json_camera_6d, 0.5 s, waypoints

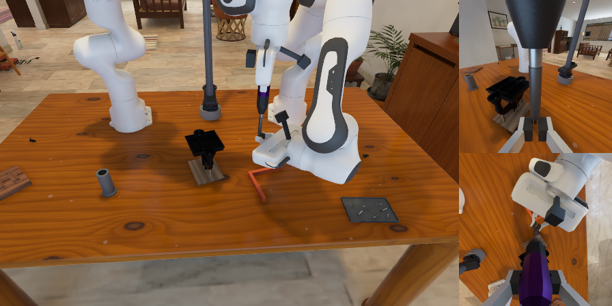R 95 -189 729, -1 78 63, -19 61 -76, 32. L 100 -49 835, -75 -35 55, 65 -47 59, 6. Camera 669, 1 -78 -63
{"right": {"position": [0.095, -0.189, 0.729], "rotation": [0.981, 0.131, -0.144, -0.194, 0.614, -0.765], "gripper": 0.032}, "left": {"position": [0.100, -0.049, 0.835], "rotation": [-0.052, -0.810, -0.585, 0.654, -0.470, 0.592], "gripper": 0.006}}

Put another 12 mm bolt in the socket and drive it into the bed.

{"right": {"position": [0.095, -0.191, 0.727], "rotation": [0.981, 0.133, -0.142, -0.194, 0.614, -0.765], "gripper": 0.024}, "left": {"position": [0.102, -0.047, 0.834], "rotation": [-0.052, -0.812, -0.581, 0.654, -0.468, 0.595], "gripper": 0.015}}
